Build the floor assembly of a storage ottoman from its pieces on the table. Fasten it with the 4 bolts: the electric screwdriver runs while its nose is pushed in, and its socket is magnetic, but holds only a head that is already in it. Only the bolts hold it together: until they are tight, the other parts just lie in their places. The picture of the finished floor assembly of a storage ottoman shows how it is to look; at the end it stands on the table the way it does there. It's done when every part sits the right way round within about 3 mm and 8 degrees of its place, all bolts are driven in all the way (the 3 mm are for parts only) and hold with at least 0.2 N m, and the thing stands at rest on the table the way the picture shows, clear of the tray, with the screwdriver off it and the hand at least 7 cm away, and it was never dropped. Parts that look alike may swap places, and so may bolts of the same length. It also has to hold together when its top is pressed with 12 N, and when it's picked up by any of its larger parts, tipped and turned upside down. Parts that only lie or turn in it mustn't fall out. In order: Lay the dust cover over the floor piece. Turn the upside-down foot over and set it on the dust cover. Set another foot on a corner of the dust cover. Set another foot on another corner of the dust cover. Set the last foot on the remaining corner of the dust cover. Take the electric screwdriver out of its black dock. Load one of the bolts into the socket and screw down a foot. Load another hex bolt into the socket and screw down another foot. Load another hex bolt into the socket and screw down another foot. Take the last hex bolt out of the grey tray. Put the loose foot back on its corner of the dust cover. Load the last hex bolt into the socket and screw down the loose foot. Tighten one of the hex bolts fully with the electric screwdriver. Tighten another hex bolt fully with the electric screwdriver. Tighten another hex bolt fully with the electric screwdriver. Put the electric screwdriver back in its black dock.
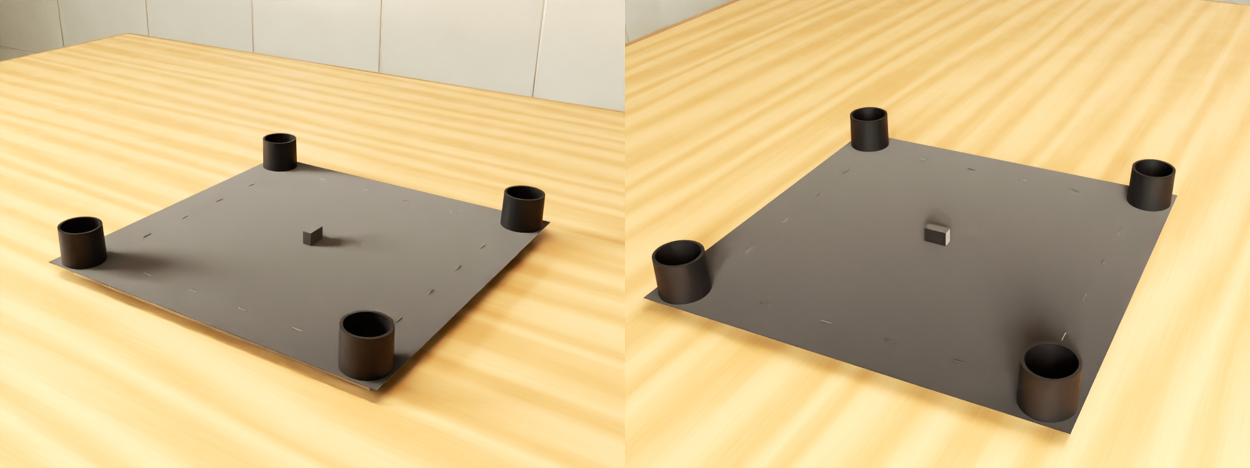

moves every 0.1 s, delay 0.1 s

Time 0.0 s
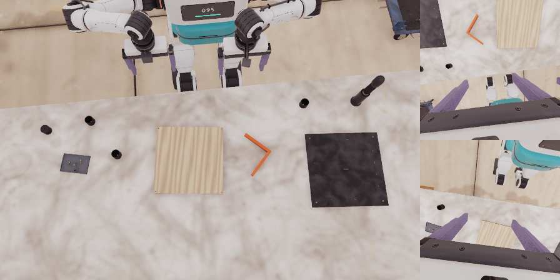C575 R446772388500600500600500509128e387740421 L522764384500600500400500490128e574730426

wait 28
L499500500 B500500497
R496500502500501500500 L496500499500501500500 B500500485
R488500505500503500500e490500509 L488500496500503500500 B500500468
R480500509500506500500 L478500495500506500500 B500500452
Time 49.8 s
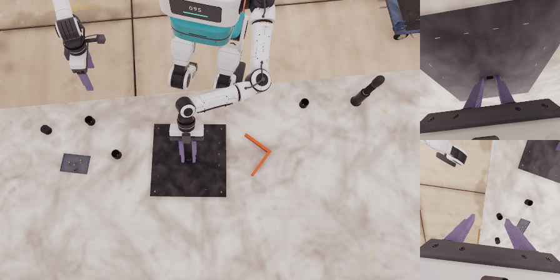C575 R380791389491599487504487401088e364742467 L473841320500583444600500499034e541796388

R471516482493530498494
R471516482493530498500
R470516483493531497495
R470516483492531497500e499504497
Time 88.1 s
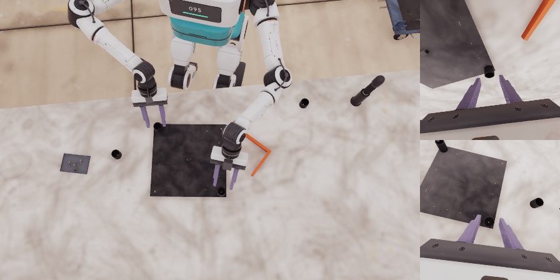C575 R440828355504590456400500492054e383753434 L508825294488582445598500478054e559790388

R500492500 L515499548501499500500
L516501549
L515501549
L515502549
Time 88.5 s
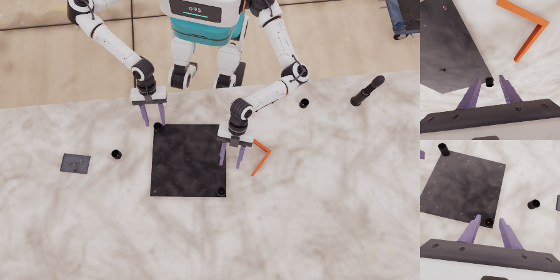C575 R440825355504590456400500492054e383750435 L516824317488582444598500479054e581795396

L514502547502499500500
L512501541
L509501531
L506502520
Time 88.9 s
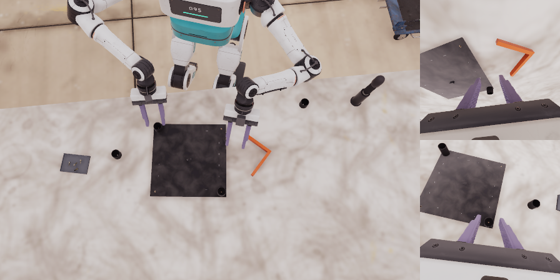C575 R440825355504590456400500492054e383750435 L521824335488582445598500480054e592796403

L503501511
hold
hold
L500501500
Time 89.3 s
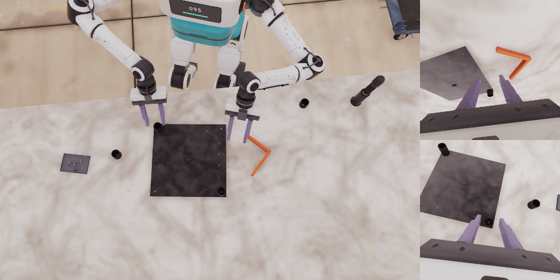C575 R440825355504590456400500492054e383750435 L522824338489583445598500480054e593796404

hold
hold
R499500500 L499500500 B500500496
R496500501500501500500 L495500499500501500500 B500500489
R490500504500502500500 L489500498500502500500 B500500481
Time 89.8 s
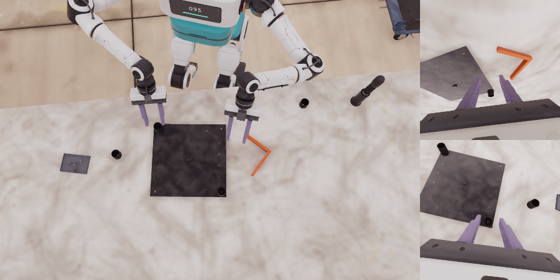C575 R438825356503590456400500493054e383750435 L520825337488583446598500479054e593796404

R486500506500503500500 L484500497499503500500 B500500473
R484500507500503500500 L481500497499503500500 B500500465
R484500508500503500500 L481499498500503500500 B500500458
R484500508500504500500 L482499499500504500500 B500500451
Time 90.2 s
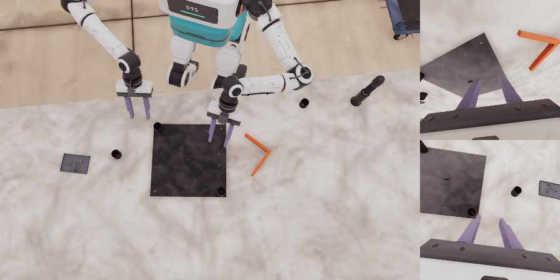C575 R421825364497590456400500507054e376750447 L499825335481583447594500466054e581797393

R486500508501504500500 L482500500500504500500 B500500444
R488500508501503500500 L483500500500503500500 B500500438
R489500509500503500500 L484500501500503500500 B500500434
R490500509 L487500503 B500500429
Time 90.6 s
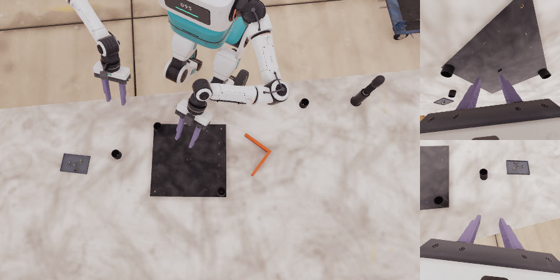C575 R394825383487590458404500529054e368750472 L464825336469583454584500446054e558797377

R492500508500502500500 L489500503499502500500 B500500425
R494500507500502500500 L489500503499502500500 B500500422
R495500506500502500500 L492500503500502500500 B500500420
R496500505 L494499503 B500500419
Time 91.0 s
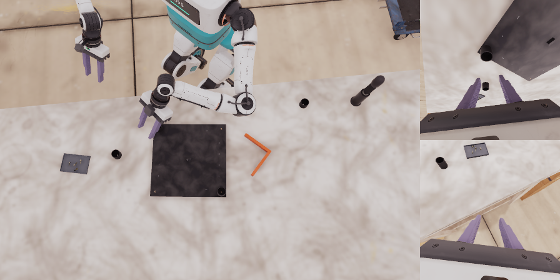C575 R367825416476590463417500556054e367751513 L420825351457583464564500423054e518797363

R498500504501501500500 L496499502 B500500418
R499500503 L498500501 B500500419
B500500420
R501500499 L501500499 B500500422
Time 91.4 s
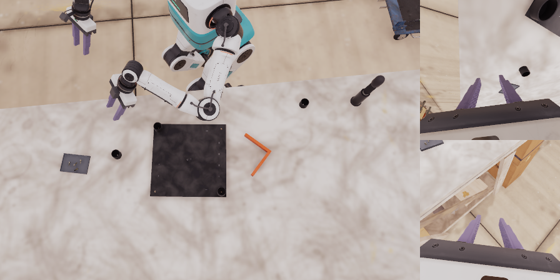C575 R353825450467590471434500575054e376751543 L387825373450583476543500410054e484797361

R501500497 L502500498 B500500424
R501500495500499500500 L504500497 B500500428
R501500493 L505499495500499501500 B500500433
R501500491500498500500 L506500492500498501500 B500500438
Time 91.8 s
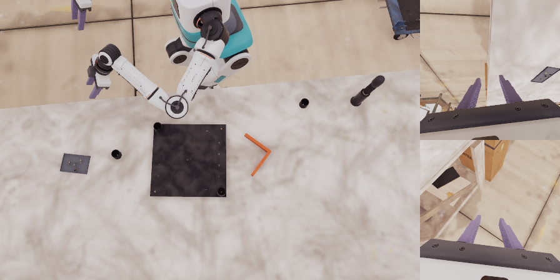C575 R348825476462590478450500586054e387751561 L367825395446583486524500403054e463797363

R501500489500498500500 L507500490500498500500 B500500443
R501500488500498500500e498496490 L507500490500498500500 B500500449
R500499487500497500500 L508500488500497500500 B500500456
R499499485500497500500 L509500486500497500500 B500500464
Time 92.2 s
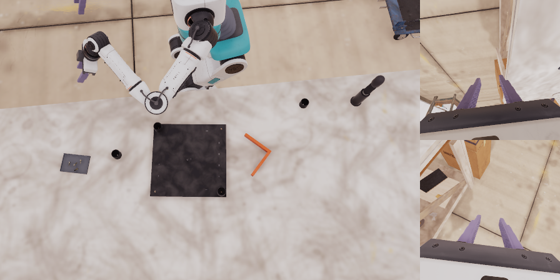C575 R347825496460590483462500592054e400750575 L356825412444583494511500401054e445797367

R500501484500497500500 L509500485500497500500 B500500472
R500500483500496501500 L509500484500496500500 B500500480
R499499482500496501500 L509500483500496500500 B500500488
R499500482500497500500 L509500483500497500500 B501500495
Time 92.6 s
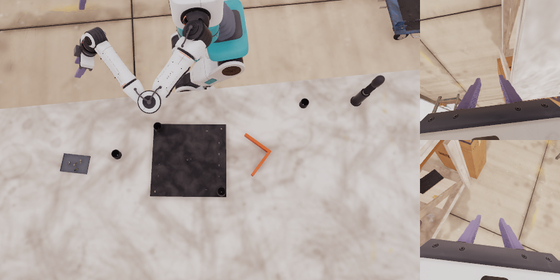C575 R347825500459590484464500593054e406750578 L354825416444583495509500400054e438797368

R499500483500497500500 L509500484500497499500 B509500499
R499500488500497500500 L507500488500497499500 B522500500
R498502493 L503502493 B537500500
R498502496 L500502497 B548500500
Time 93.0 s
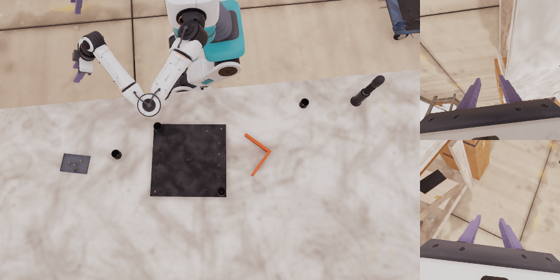C575 R339824493460590483461500592054e395751572 L348824410444583493513500401054e434796364

B556500500
B559500500
B557500500
B551500501
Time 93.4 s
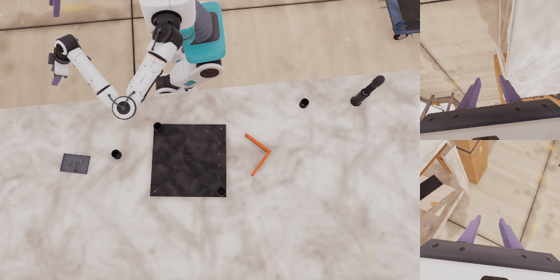C575 R316825490460590482461500592054e376751570 L326825407445583493513500401054e415796362

B543500501
B531500500
B516500499
B504500501
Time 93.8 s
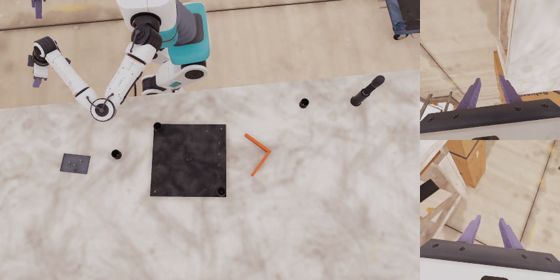C575 R299825489460590482460500592054e357751568 L309825406445583493513500401054e396796360

R502498498 L503499498500499501500 B499500506
R500499493500499500500 L504500494 B500500512
R499500489500497500500 L506501489500498500500 B502500519
R500501487500497500500 L508500488500497500500 B503500525
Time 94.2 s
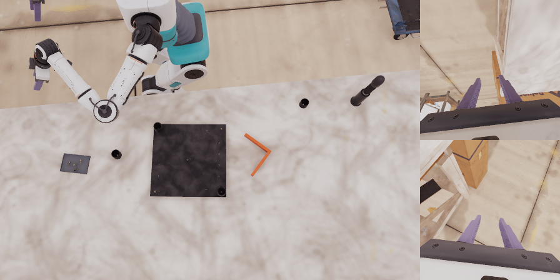C575 R299824483461590481457500590054e354751566 L312825401445583490517500401054e398796358

R501500486500497500500 L509500488500497500500 B504500531
R501500486500497500500 L509500488500497500500 B505500537
R501500487500498500500 L509500488 B505500543
R502500487500498500500 L509500489501498500500 B506500548
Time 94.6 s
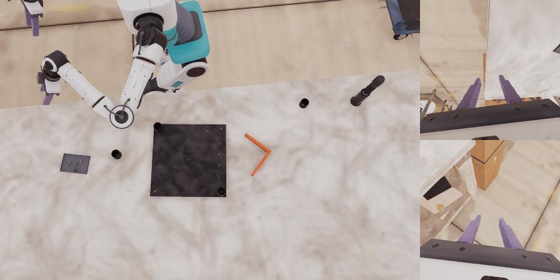C575 R299825463464590475444500583054e344751553 L324825383447583482531500405054e414795352

R503500488500497501500 L509500490501497500500 B506500553
R502500488500497500500e501497490 L509500491500497500500 B506501558
R503500489500498500500 L510500492 B507501563
R504499489500498500500 L510500493500498500500 B508501567
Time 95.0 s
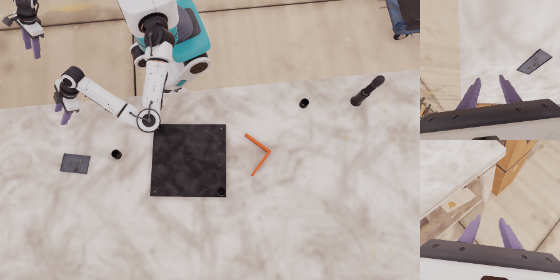C575 R304825433470590469428500570054e333751531 L345825360451583472550500413054e438794348

R504500491500498500500 L508501494500498499500 B508500570
R504500493 L507500495500498499500 B508500573
R504499494499498501500 L508500496500498500500 B508500577
R504500494 L508500497 B508501579
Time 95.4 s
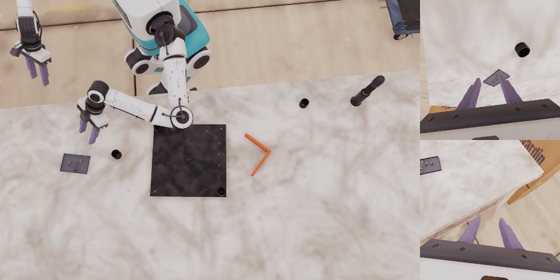C575 R317825400478590462414500550054e323751502 L375825339460583461570500428054e468793349

R504500494500499500500 L507500498500499500500 B509501581
R504500495500499500500 L505500498500498500500 B509501582
R503500497 L504500499 B509501584
R502500499500499500500 L504500500 B509501584
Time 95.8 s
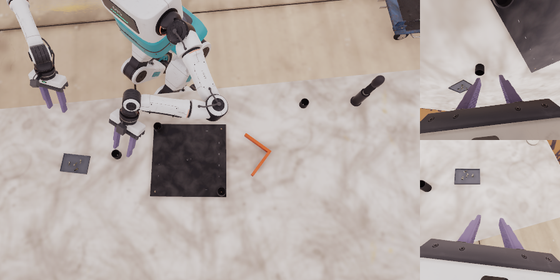C575 R341825369489590458403500525054e320751470 L412825326471583452586501450054e500792360

R502500499 Le503496501 B509500584
R500500500 B509500583
L499499500 B509501583
R499500500 B509501581
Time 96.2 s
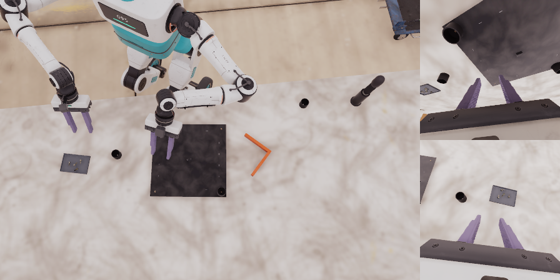C575 R370825346500590457400500499054e324751438 L451825323485583446596500473054e527791379

R498500500 L498500499 B509501579
R496500501499501500500 L496500499 B508500577
R495500502 L495500499500501500500 B508500574
R495499502500501500500 L494500498 B508501571
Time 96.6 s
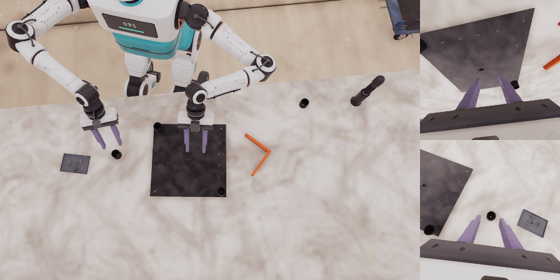C575 R401825332510590457403500476054e335751410 L485825328498583444600501497054e546791401

R494500501500502500500 L493500497500502500500 B508501567
R493500501 L493500496 B507500563
R491500501500502500500 L492499496500502499500 B506500558
R490500500 L491500495 B505500553
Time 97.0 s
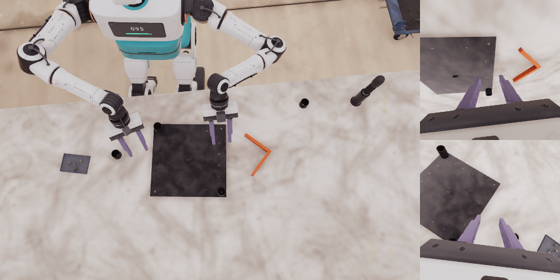C575 R426825326518590460409500459054e347751389 L509825337508583445599501514054e556792421

R490500500500502500500 L491501494500502500500 B505500548
R489499500500502499500 L490500493500502500500 B505500543
R488500499500502499500 L490499493500502500500 B505501538
R488501499500502500500 L490500492500502500500 B504501532
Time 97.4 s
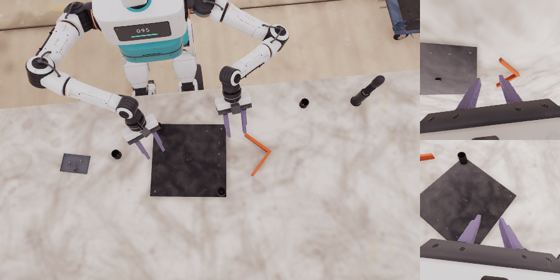C575 R442824324523590462414500449054e357751376 L524825345514583446597500525054e560793434

R488500499500503501500 L489500492500503500500 B503500525
R486499498500503500500 L488500491500503500500 B502500519
R485500498500503500500 L487500490500503500500 B501500513
R485501498500503500500 L488500490500503500500 B500500507
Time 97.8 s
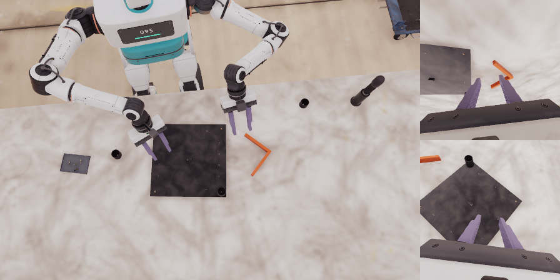C575 R447825324524590463416500446054e361751370 L528825347516583446596500528054e561795438

R486500499500503500500 L489500491500503500500
R488500499 L490500492
R492500499500502500500 L493500494500501500500
L496500497
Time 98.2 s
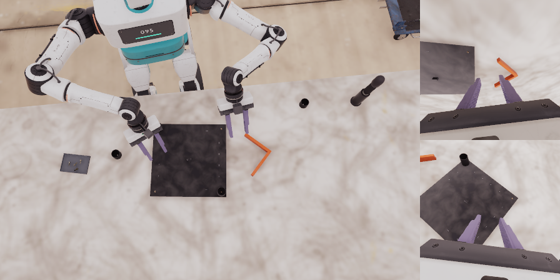C575 R443825323523590462414500449054e357751370 L524825344514583446597500526054e559796435

hold
R500500500
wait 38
R499500500500500500504
R495500500500501500500 L504500502500498500500
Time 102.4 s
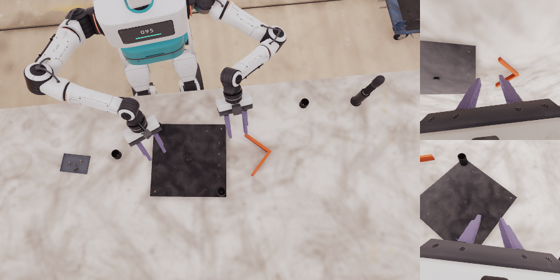C575 R442825323522590462414500450054e356750370 L523825343514583446597500525054e558796434

R489500501500502500500 L510499505500495500505
R481499501500504500500 L519499510501490501500
R473499501500506500505 L528500515502484501503
R465499503500507500500 L537500519502480501500
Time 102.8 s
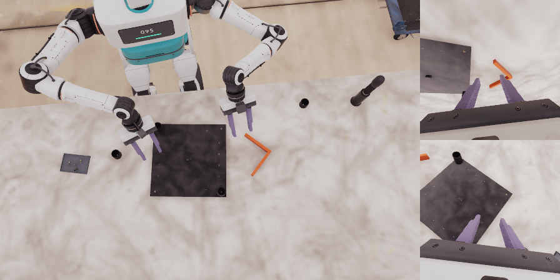C575 R434824324520590460411500455059e350750372 L531825347521584450592501540059e560795437

R458499504500508500500 L544499522502477501500
R454499504500509500500 L546499524502475501500
R453500504501510500503e468500517 L546499525502475501503
R454501503501510501500 L546499525502475502500
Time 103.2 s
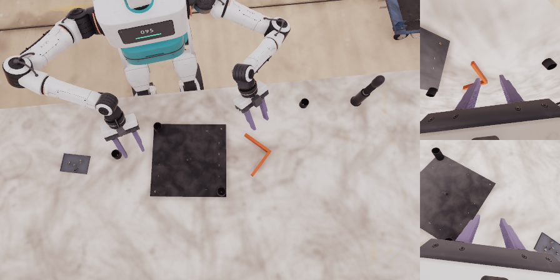C575 R415824325515590458406501467062e335751379 L551824357535586463572501570057e563793444

R456502504501509501500 L546500525502475502504
R463509503500507500500 L545500525502475501500
R473516502500505501500 L544499525502475501500
R486516501501503501500 L544499525501475502500
